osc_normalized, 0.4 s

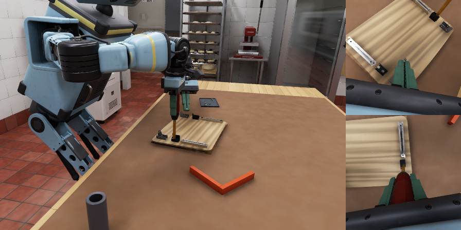R 488 -248 133, 0 0 -100, -1 -100 0, 30. L 495 -36 72, 20 -55 -81, -93 -38 3, 2. Base. Camera 662 -1072 426, -20 92 -35, 98 22 2

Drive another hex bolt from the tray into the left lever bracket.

[0.000, 0.000, 0.000, 0.000, 0.000, 0.000, 1.00, -0.046, -0.304, -0.145, -0.117, -0.086, -0.065, 1.00, 0.000, 0.000, 0.000]
